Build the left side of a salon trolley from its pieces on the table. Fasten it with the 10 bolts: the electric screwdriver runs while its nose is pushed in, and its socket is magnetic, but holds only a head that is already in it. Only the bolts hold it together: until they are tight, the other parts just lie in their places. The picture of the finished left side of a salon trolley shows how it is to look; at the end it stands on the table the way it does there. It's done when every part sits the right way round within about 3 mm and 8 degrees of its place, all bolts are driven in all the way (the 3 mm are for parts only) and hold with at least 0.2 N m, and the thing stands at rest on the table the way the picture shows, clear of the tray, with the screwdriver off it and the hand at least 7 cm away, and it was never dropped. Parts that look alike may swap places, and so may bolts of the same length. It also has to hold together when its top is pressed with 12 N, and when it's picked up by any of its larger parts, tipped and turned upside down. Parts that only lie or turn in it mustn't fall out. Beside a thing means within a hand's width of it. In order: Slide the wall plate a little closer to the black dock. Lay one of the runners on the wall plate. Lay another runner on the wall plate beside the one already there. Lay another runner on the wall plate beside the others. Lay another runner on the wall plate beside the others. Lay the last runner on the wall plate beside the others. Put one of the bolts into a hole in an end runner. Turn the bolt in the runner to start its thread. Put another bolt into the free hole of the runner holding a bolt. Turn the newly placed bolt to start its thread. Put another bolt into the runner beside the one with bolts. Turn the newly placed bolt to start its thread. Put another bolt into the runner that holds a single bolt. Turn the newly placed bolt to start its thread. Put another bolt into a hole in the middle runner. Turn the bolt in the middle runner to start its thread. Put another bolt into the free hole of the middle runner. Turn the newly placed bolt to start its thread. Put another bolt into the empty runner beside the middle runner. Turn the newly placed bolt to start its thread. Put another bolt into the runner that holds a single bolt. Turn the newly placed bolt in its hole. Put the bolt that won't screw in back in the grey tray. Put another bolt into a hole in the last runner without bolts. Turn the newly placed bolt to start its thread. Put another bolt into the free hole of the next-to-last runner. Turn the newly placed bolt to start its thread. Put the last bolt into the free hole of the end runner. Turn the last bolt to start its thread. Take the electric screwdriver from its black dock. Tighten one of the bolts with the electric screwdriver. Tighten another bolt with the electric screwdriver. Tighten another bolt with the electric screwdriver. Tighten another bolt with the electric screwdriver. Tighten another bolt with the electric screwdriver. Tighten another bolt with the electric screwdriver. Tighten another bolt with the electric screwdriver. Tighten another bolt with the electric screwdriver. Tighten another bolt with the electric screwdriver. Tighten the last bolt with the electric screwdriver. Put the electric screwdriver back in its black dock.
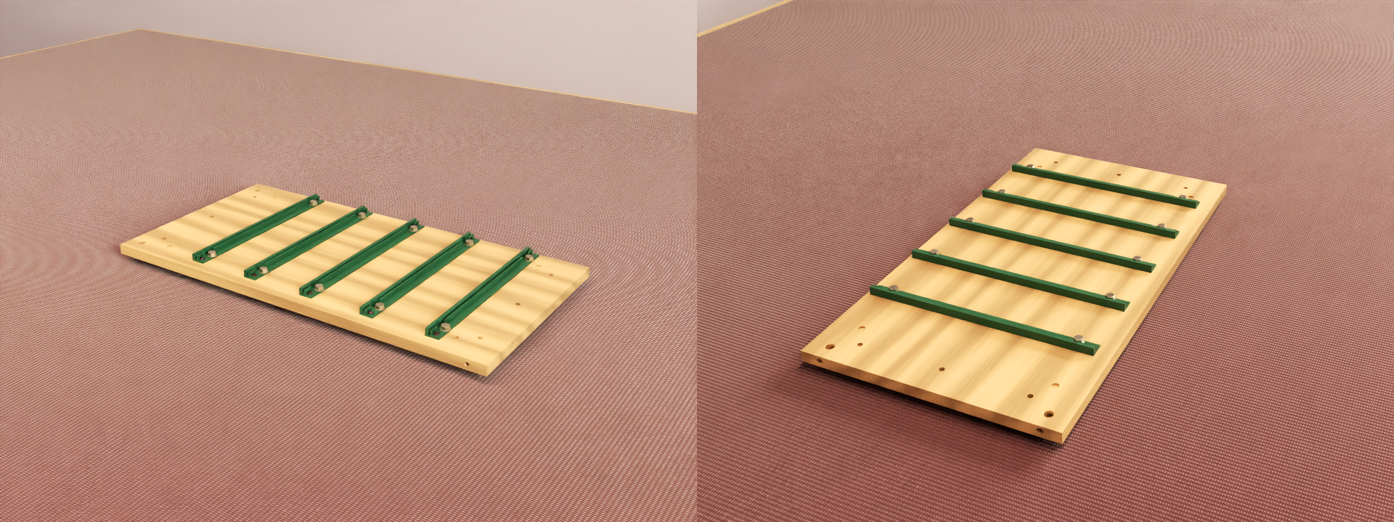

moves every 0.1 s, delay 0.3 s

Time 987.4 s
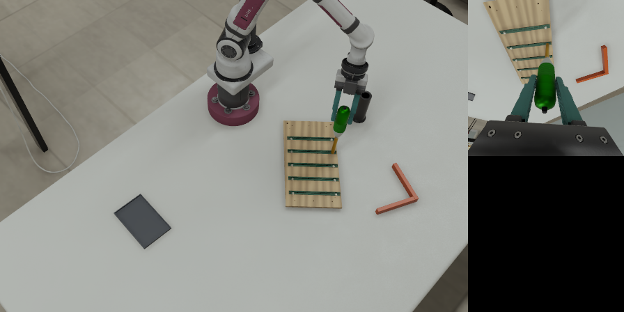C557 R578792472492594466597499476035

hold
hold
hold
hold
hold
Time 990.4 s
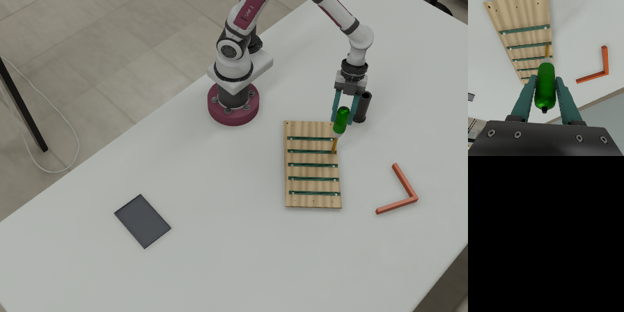C557 R578793472492594466597499476035

R500502500
hold
hold
R499502500
R499503500
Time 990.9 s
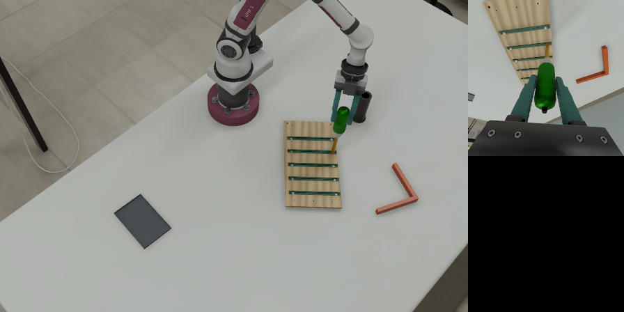C557 R578793472492594466597499476035

hold
hold
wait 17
R500501499
R500500499
R499500500
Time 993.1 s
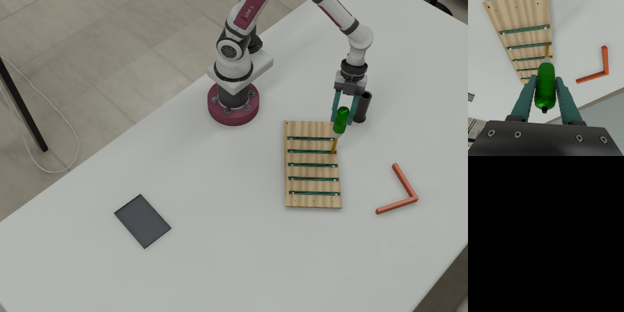C557 R578793472493594466597499476035

R499499500
R501498500500500501500
R503499499501500502500
R506499498501500503500
R510499497501500506500
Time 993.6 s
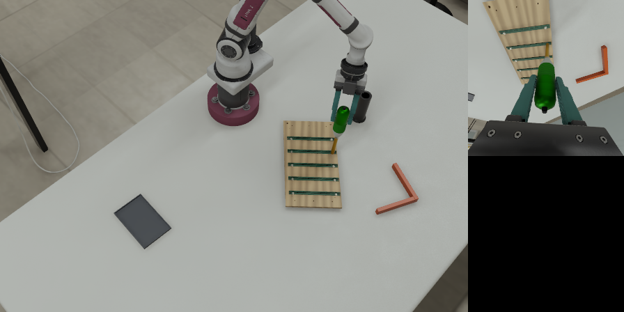C557 R578792472492594466597499476035

R514500497501500508500
R516501496502500509500
R516501496502499509500
R516501496502499509500
R516502496501499509500
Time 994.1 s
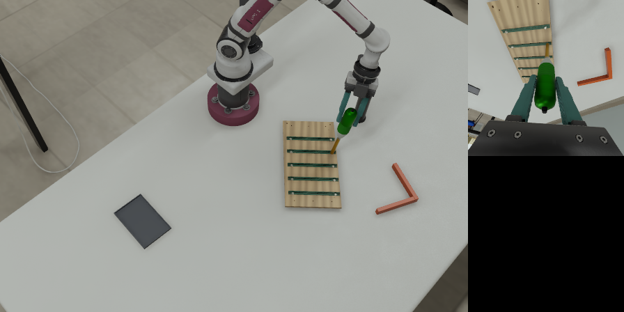C557 R582792471481593469596512476035

R516503496502499509500
R515504496502499509500
R513504496501500509500
R511504497501500508500
R507503498501499505500
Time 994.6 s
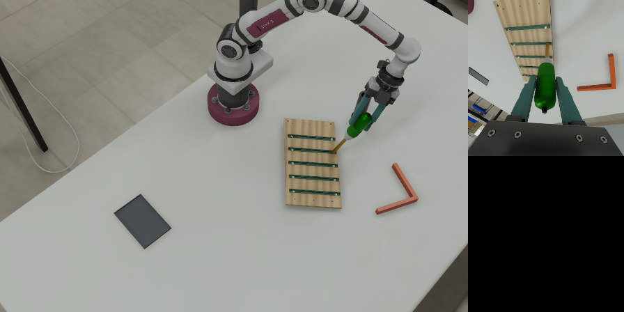C557 R591794469462589474592533478035

R504501499500499503500
hold
R501497500
R501495499
R501494499
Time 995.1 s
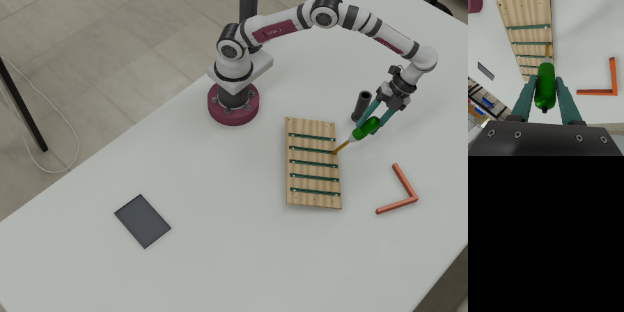C557 R594795468454585475589541478035

R500495500
R500494501
R498492502500500499500
R495490504499500497500
R491490508498500494500
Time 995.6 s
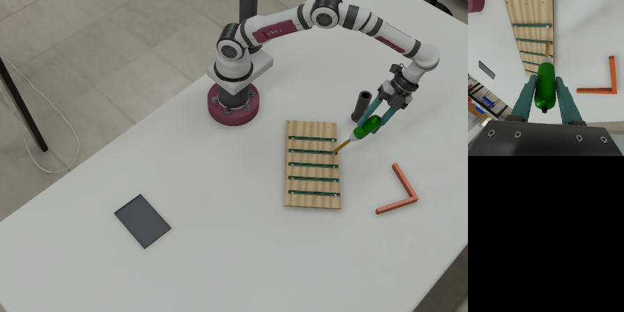C557 R595793468454585475588542479035

R488491511498500492500
R485492514498500490500
R483494515498500488500
R482494516497501487500
R482495516497501488500
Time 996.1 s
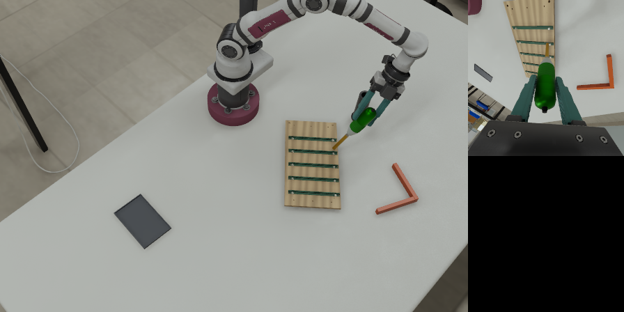C557 R590789472465589472593529478035

R482497516498500489500
R484499514498500490500
R487500511498501492500
R490500508499501494500
R494500505
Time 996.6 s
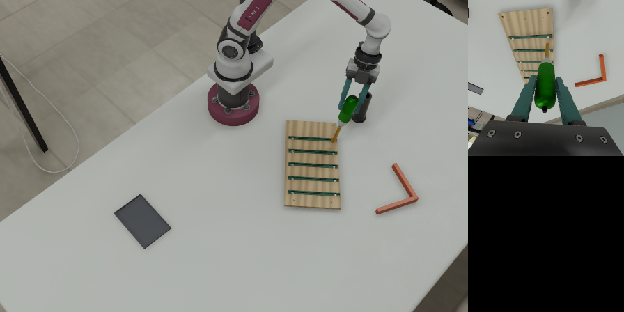C557 R581788480487593467597506477035

R497500503500500499500
hold
hold
hold
hold
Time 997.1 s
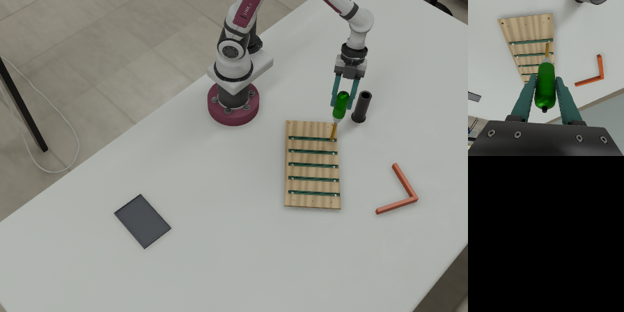C557 R578789483492594466597500476035

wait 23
R502500501
R504501502
R505502502
R503502503
R501502503
R500502501
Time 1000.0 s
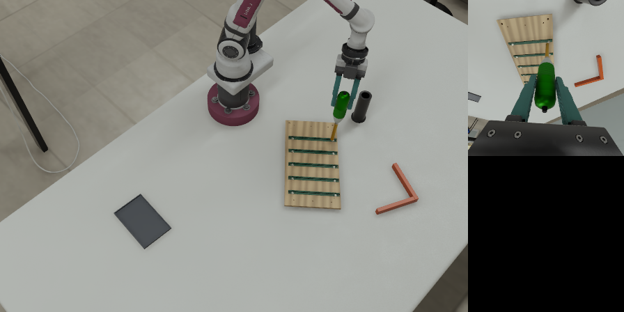C557 R579789483492594466597500476035

R500502500
R500502500
R500502501
R500502500
R499503500
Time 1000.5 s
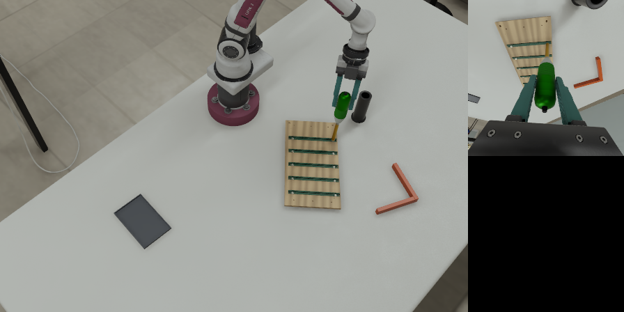C557 R579791484492594466597500476035

R499503500
hold
R500502500500500500500
hold
hold
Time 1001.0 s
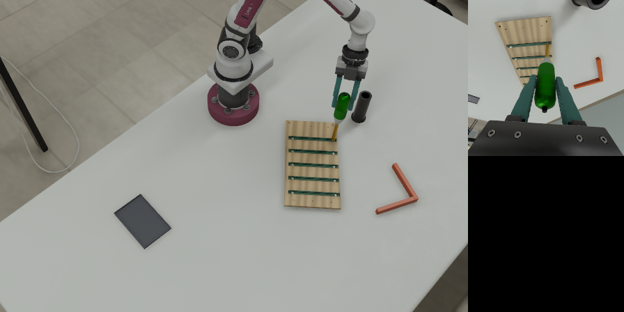C557 R579791484492594466597499476035

hold
hold
hold
hold
hold
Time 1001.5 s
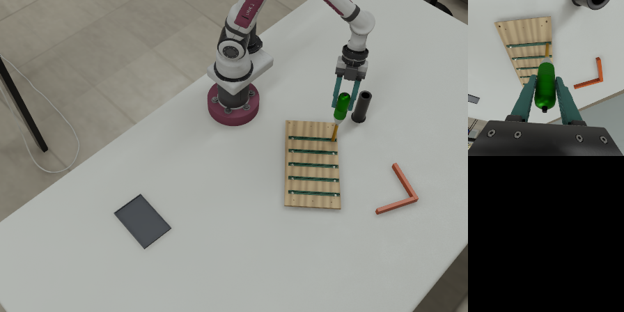C557 R579791484492594466597500476035

hold
hold
hold
hold
hold
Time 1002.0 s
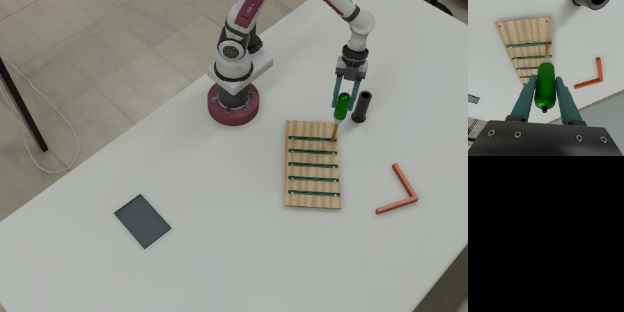C557 R579791484492594466597500476035

hold
hold
hold
hold
hold
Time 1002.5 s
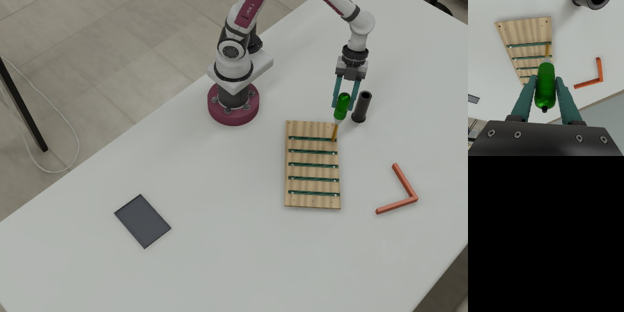C557 R579791484492594466597500476035

hold
hold
hold
hold
R499502500
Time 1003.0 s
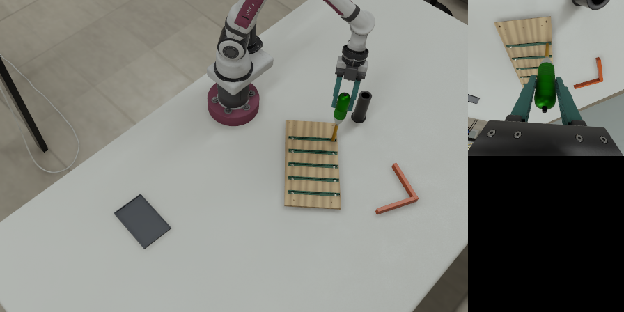C557 R579791484492594466597500476035

hold
R499502500
hold
hold
R500503500
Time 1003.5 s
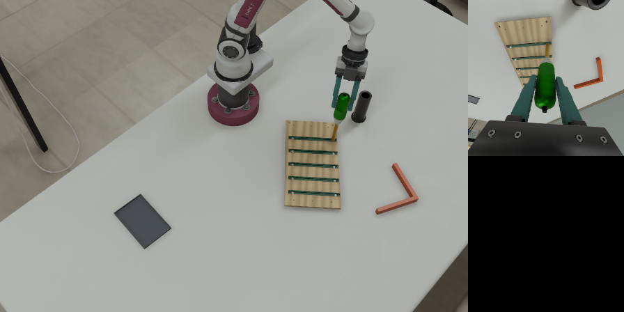C557 R579792484492594466597499476035

hold
hold
hold
hold
R499502500
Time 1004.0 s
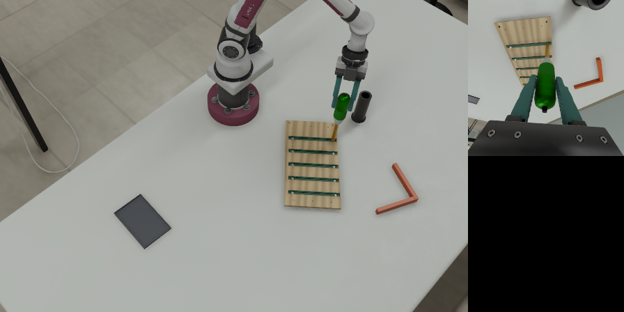C557 R579792484492594466597499476035

hold
hold
hold
R499503500
hold
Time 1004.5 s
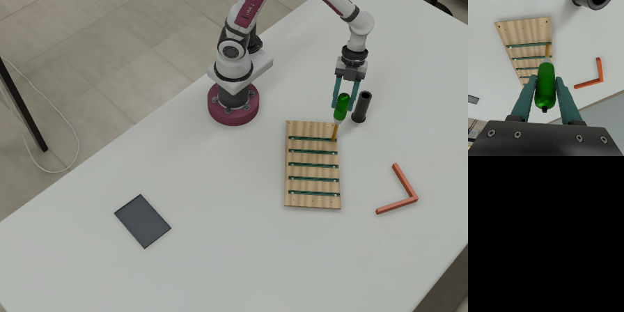C557 R579792484492594466597499477035

hold
hold
hold
hold
hold
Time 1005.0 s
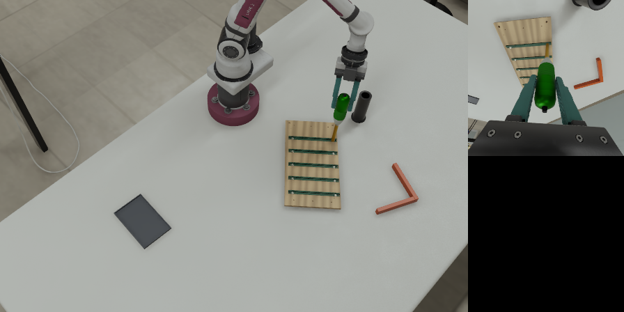C557 R579792484493594466597499477035

R500503500
hold
hold
R499502500
hold
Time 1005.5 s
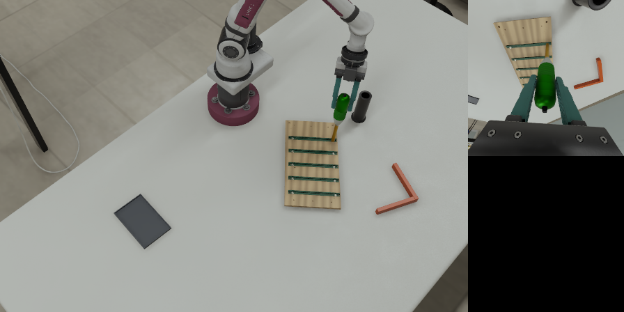C557 R579792484492594466597499477035

hold
hold
R499503500
hold
hold
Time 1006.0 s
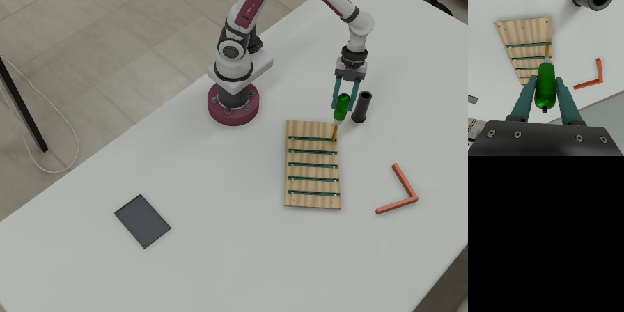C557 R579793484493594466597499477035

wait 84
R499502500
R499501500
R499500500
R500499500
R501499500
R503500499501500502500
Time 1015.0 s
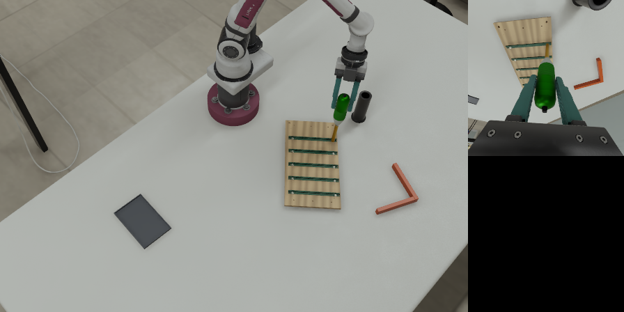C557 R579793484493594466597499477035

R508500498501500505500
R512501497502500507500
R515501497502500508500
R516502496502500509500
R516502496502499509500
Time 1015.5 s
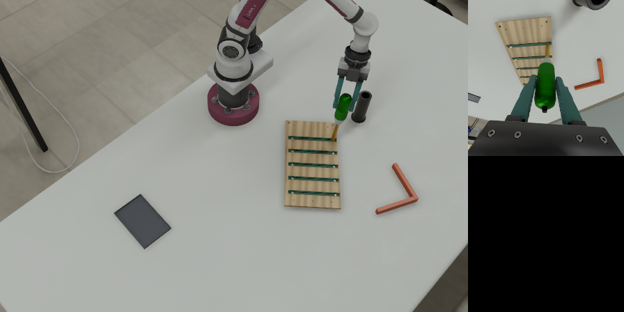C557 R581792483486593467597506476035

R516502495502499509500
R516503495502500509500
R516504495501500509500
R514505496501499509500
R513505496502499509500
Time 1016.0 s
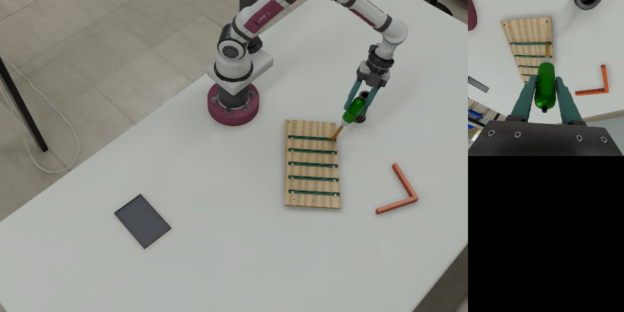C557 R589793481468591472594526477035

R509505497501499507500
R505503498500499504500
R502501499
R501499499
R501497499
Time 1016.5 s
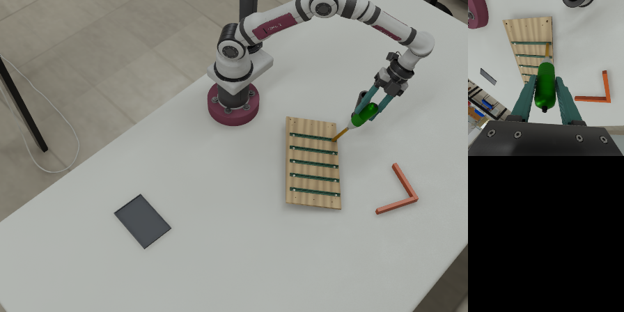C557 R596795480454585475589541479035

R502495498
R502493499500500501500
R501492501
R501486504500497500500
R502477508499493498500
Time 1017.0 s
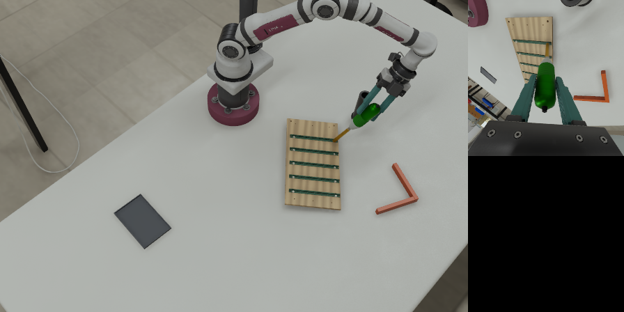C557 R596794479454585475589541479035

R504467516499488496500
R505461523500483495500
R505459527500478494500
R504459528501476493500
R503461527501474492500
